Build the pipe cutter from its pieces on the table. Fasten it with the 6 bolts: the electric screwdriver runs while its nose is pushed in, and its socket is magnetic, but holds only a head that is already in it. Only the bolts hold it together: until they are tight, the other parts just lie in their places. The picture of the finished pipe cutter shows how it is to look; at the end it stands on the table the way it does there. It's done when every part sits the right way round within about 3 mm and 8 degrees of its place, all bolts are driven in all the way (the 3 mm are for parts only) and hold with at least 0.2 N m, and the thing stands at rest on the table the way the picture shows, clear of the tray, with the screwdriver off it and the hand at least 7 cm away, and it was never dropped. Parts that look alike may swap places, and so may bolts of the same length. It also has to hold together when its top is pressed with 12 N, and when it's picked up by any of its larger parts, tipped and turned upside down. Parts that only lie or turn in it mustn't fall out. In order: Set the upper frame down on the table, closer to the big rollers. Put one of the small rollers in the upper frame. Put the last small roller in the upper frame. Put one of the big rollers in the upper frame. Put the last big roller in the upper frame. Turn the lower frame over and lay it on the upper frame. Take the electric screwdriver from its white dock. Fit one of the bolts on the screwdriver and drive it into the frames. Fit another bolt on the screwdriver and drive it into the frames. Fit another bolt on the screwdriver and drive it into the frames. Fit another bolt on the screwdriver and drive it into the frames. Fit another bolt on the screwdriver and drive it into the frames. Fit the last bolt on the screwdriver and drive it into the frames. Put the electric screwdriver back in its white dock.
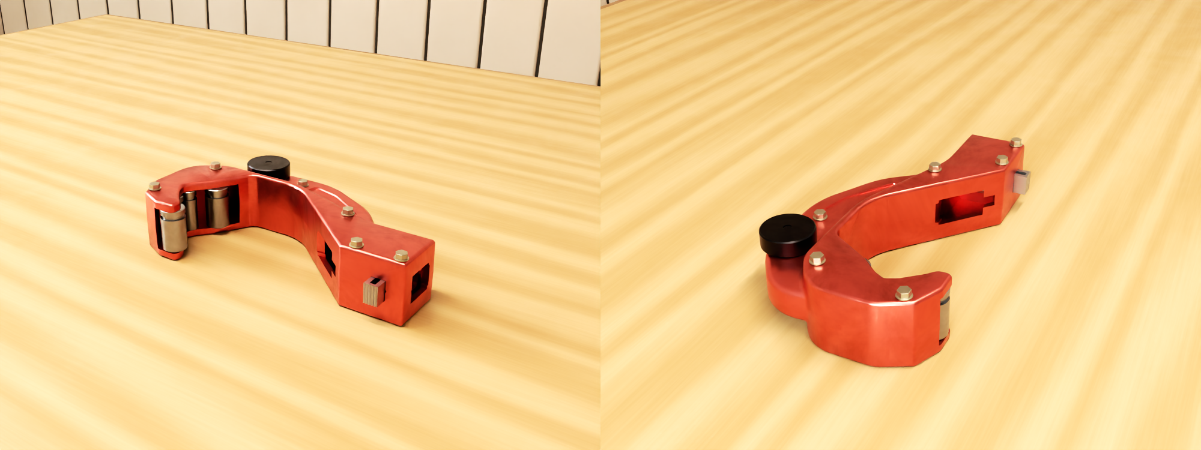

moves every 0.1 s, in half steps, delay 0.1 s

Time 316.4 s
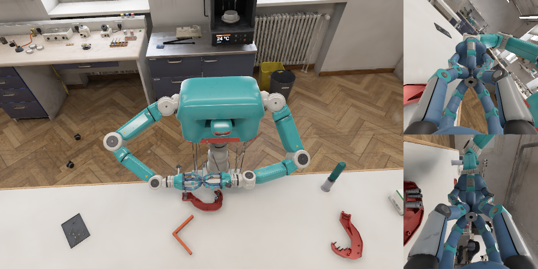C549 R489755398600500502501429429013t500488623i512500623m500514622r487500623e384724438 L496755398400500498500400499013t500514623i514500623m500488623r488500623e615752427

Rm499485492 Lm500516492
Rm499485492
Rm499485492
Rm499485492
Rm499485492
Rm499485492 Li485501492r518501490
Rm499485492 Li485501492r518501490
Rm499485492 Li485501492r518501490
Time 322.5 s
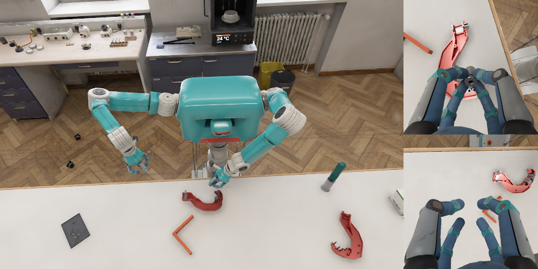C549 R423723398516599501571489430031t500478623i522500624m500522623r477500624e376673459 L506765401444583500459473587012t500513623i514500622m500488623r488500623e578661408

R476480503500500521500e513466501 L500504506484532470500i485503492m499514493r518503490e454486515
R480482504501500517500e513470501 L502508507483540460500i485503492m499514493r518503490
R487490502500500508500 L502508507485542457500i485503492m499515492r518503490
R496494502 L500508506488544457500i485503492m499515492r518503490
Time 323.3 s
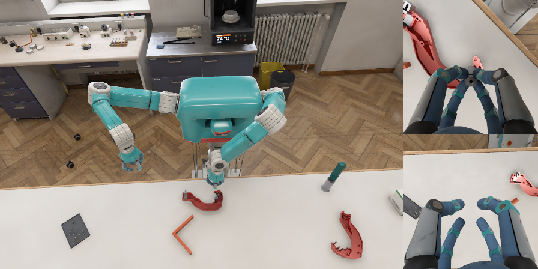C549 R417720398500600501572501430031t500478623i522500624m500522623r477500624e379665459 L508770402495600500508500600012t500513623i514500622m500488623r488500624e561665411

L506528505i485503492m499514492r518503489
L504524501i485503492m499514492r518503489e502526489
L503512500i485503492m499514493r518503490
Li485503492m499514493r517503490
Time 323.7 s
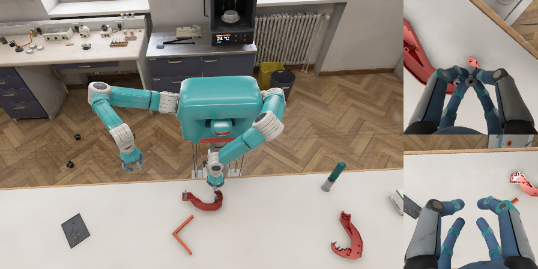C549 R417719398500600501572501430031t500478623i522500624m500522623r477500624e379665459 L509776403500600500513500599012t500513623i514500622m500488623r488500623e560671409

Li485503492m499514493r517503490
Li485503492m499514492r518503490
Li485503492m499514492r518503490
Li485503492m499514492r518503490
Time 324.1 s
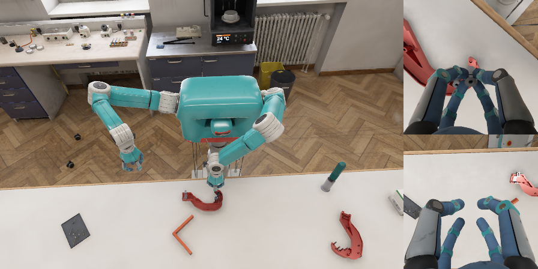C549 R417720398500600501572501430031t500478623i522500624m500522623r477500624e379665459 L509776403500600500513500599012t500513623i514500622m500488623r488500623e560671408

Li485503492m499514493r518503490
Li485503492m499514493r518503490
Li485503492m499514493r518503490
Li485503492r518503490
Li485503492r518503490
Li485503491m499514492r518503489
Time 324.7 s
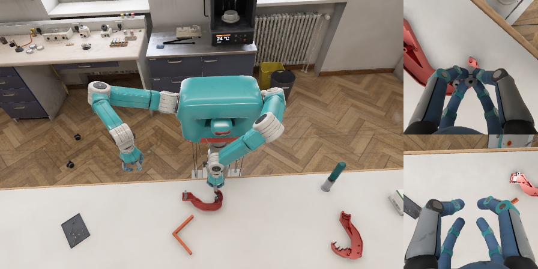C549 R417720398500600501572501430031t500478623i522500624m500522623r477500624e379665459 L509776403500600500513500599012t500513623i514500622m500488623r488500624e560671408

Li485503491m499514492r518503489
Li485503492m499514492r518503489
Li486503493m499514493r518503490
Li485503493m499514493r518503490
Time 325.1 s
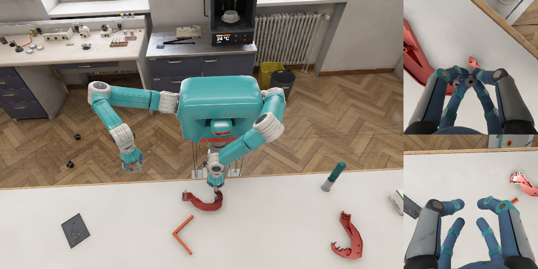C549 R417720398500600501572501430031t500478623i522500624m500522623r477500624e379665459 L509776403500600500513500599012t500513623i514500622m500488623r488500623e560671408

Li485503492m499514493r518503490
Li485503492m499514493r518503490
Li485504491m499514492r518504489
Li485504491m499514492r518504489
Li485504492r518504490
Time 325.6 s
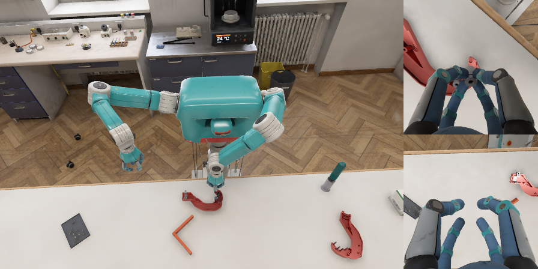C549 R417720398500600501572501430031t500478623i522500624m500522623r477500624e379665459 L509776403500600500513500599012t500513623i514500622m500488623r488500623e560671408

Li485504492m499514493r518504490
Li485504492m499514493r518504490
Li485504492m499514493r518504490
Li485504492m499514492r518504489
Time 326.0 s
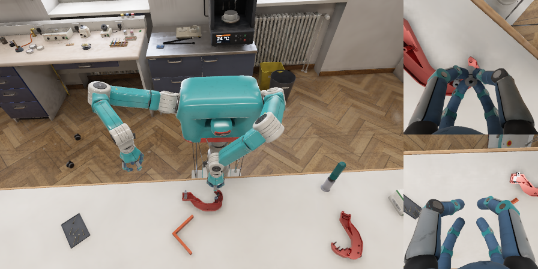C549 R417720398500600501572501430031t500478623i522500624m500522623r477500624e379665459 L509776403500600500513500599012t500513623i514500622m500488623r488500624e560671408

Li485504492m499514492r518504489
Li485504492m499514492r518504489
Li485504492m499514493r517504490
Li485504492m499514493r517504490
Li485504492m499514493r517504490
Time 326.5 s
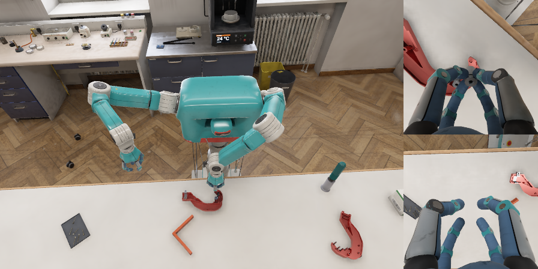C549 R417720398500600501572501430031t500478623i522500624m500522623r477500624e379665459 L509776403500600500513500599012t500513623i514500622m500488623r488500623e560671408

Li485504492m499514492r517504490
Li485504492m499514492r517504490
Li485504492m499514492r517504490
Li485504492m499514493r517504490
Li485504492m499514493r517504490
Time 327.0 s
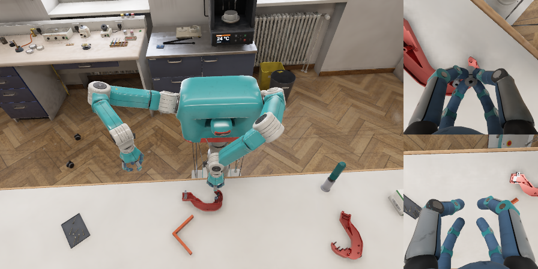C549 R417720398500600501572501430031t500478623i522500624m500522623r477500624e379665459 L509776403500600500513500599012t500513623i514500622m500488623r488500623e560671408

Li485504492m499514493r517504490
Li485504492m499514492r517504490
Li486504492m499514492r517504490
Li486504492m499514492r517504490
Li485504492m499514493r517504490e512512492
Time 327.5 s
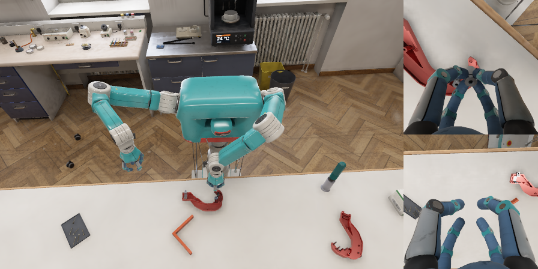C549 R417720398500600501572501430031t500478623i522500624m500522623r477500624e379665459 L509776403500600500513500599012t500513623i514500622m500488623r488500623e560671408

Li485504492m499514493r518504490e523524486
L500500500499500499500i485504492m499513493r517504490e521526486
L500508500498500496500i485504492m499514493r517504490
L499516499498500493500i485504492m499514493r517504490e491526495
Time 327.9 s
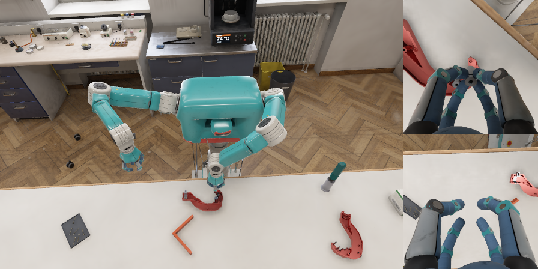C549 R418720398500600501572501430031t500478623i522500624m500522623r477500624e379665459 L510777403500600500513500599012t500513623i514500622m500488623r488500623e564675406

L499522501i485504492m499514493r517504490
L500522500i486504492m499514492r517504490
L500524503i486504492m499514492r518504490
L499520501i486504492m499514492r518504489
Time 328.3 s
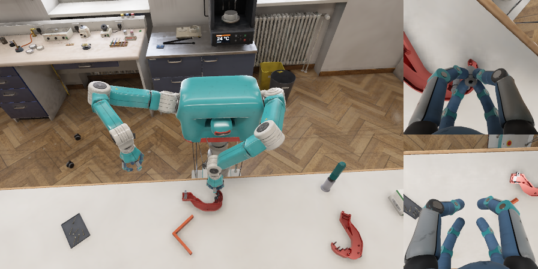C549 R417720398500600501572501430031t500478623i522500624m500522623r477500624e379665459 L509782402503600499513500599012t500513623i514500622m500488623r488500623e562680405

L500514500i485504493m499514493r518504490
L500508500i485504492m499513493r517504490
Li485504492m499513493r517504490
Li485504492m499514493r517504490
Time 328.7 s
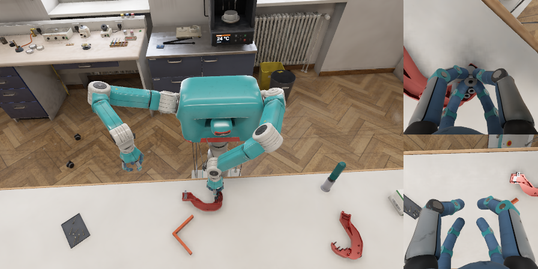C549 R417720398500600501572501430031t500478623i522500624m500522623r477500624e379665459 L509786402503600499513500599012t500513623i514500622m500488623r488500623e561684405

Li485504492m499514493r517504490
Li485504492m499514493r517504490
Li485504492m499514492r517504490
Li485504492m499514492r517504490
Li485504492m499514492r517504490
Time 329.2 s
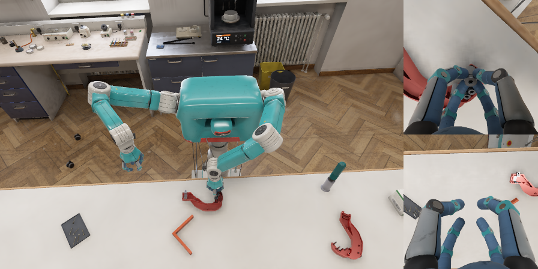C549 R417720398500600501572501430031t500478623i522500624m500522623r477500624e379665459 L509786402503600499513500599012t500513623i514500622m500488623r488500623e561684405

Li485504492m499513493r517504490
Li485504492m499513493r517504490
L501496501i485504492m499513493r517504490
L501498501i485504492m499513493r517504490
Li485504492m499513493r517504490
L500500503i485504492m499513493r517504490
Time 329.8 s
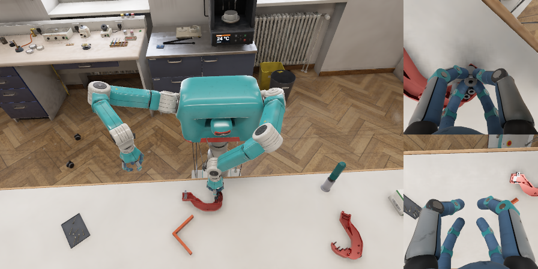C549 R417720398500600501572501430031t500478623i522500624m500522623r477500624e379665459 L509786402503600499513500599012t500513623i514500622m500488623r488500623e561684405

Li485504492m499513493r517504490
Li485504492m499513493r517504490
Li485504492m499513493r517504490
Li485504492m499513493r517504490
Li485504492m499513493r517504490
Li485504492m499513493r517504490
Li485504492m499513493r517504490
L501498501i485504492m499513493r517504490
Li485504492m499513493r517504490
Li485504492r517505490
Li485505492r517505490
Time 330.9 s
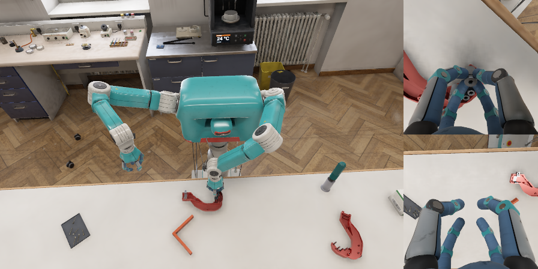C549 R417720398500600501572501430031t500478623i522500624m500522623r477500624e379665459 L510786402503600499513500599012t500513623i514500622m500488623r488500623e561684405

Li485505491r517505490
Li485505491r517505490
Li485505492r517505490
Li485505492r517505490
Li485505492r517505490
Li485505492r517505490
Li485505492r517505490
Li485505492r517505490
Li485505492r517505490
Li485505492r517505490
Li485505492r517505490
Li485505492r517505490
Li485505492r517505490
Lt500488494i486503493r516503491
Lt500494497i493502497m500506497r508502496
Lt500501500i500500501m500499500r499500500
Lt500502500i501500500m500498500r498500500
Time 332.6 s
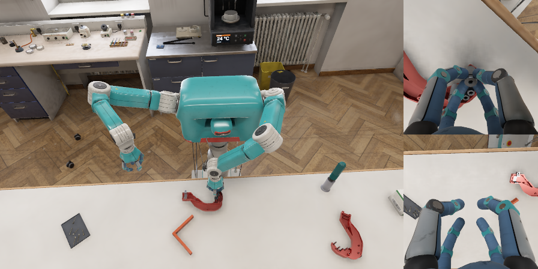C549 R417720398500600501572501430031t500478623i522500624m500522623r477500624e379665459 L510786402503600499513500599013t500513623i514500622m500487623r488500623e561684405

Lt500503500i503500500m500497500r497500500
Lt500503500i503500499m500497500r497500500
hold
Lm500497500r496500500
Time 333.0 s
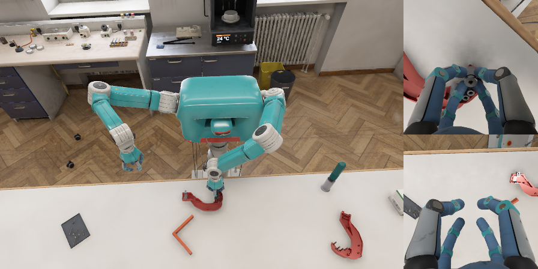C549 R417720398500600501572501430031t500478623i522500624m500522623r477500624e379665459 L510787402503600499513500599019t500517623i517500622m500484623r485500624e561684405

Li500500501
hold
Li499500500r498500500
hold
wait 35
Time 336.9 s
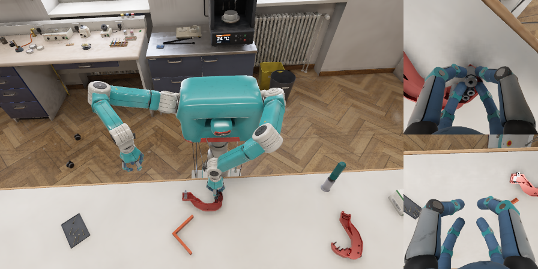C549 R417720398500600501572501430031t500478623i522500624m500522623r477500624e379665459 L510787402503600499513500599023t500518623i517500622m500482623r481500623e561684405

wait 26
L500490503
L500478503
L503466503i501500501
L504456501r501500500
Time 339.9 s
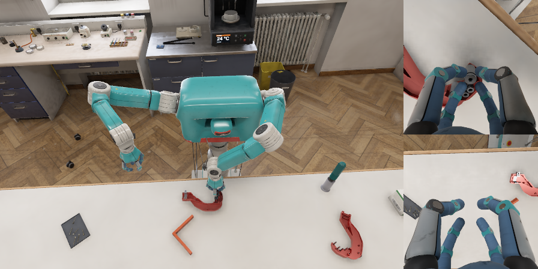C549 R417720398500600501572501430031t500478623i522500624m500522623r477500624e379665459 L510784403503600500513500599023t500518623i517500622m500482623r481500623e562683405

L518458501
L541468502
L565474503
L582476502
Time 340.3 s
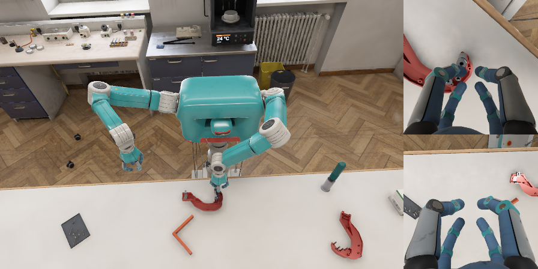C549 R417720398500600501572501430031t500478623i522500624m500522623r477500624e379665459 L516777403503600499513500599023t500518623i518500623m500482623r482500623e567676405

L589478503e567460504
L588478501
L587476503
L589476503
